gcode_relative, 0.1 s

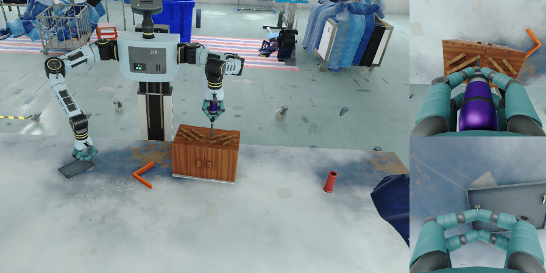R 465 -278 777, 3 3 -100, 69 -72 0, 0, tips 19 -5 108, 19 5 108, -19 6 109, -19 -5 108. L 521 347 1108, -2 1 -100, 0 -100 -1, 8, tips 19 12 130, 19 -12 130, -19 -5 128, -19 5 128. Base. Camera 1777 289 1832, -83 2 -56, -1 100 5

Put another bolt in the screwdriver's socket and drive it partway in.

T2 G91 G1 X0.0 Y0.0 Z0.0 A0.0 B0.0 C0.0 S0.0
T2 M100 (index) 0.0 0.0 -1.0
